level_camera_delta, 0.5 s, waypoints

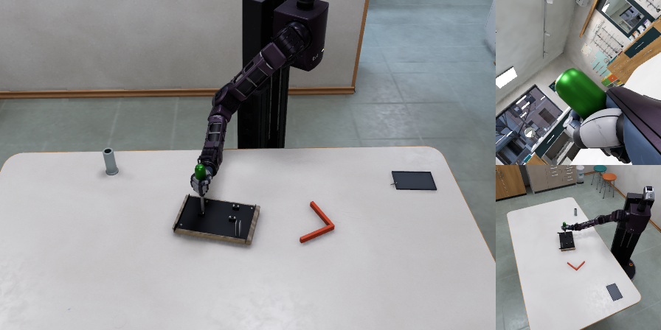R -112 1127 1165, 49 -9 -86, -87 -13 -48, 0, tips 29 54 86, 17 31 57, 4 30 57, -8 26 54, -18 26 52. Base. Camera 1328, 0 66 75, 100 -1 0

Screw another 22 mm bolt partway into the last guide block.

R501503500500500500500t499501498i501508487m499510493r499509492l500508488 B500500500
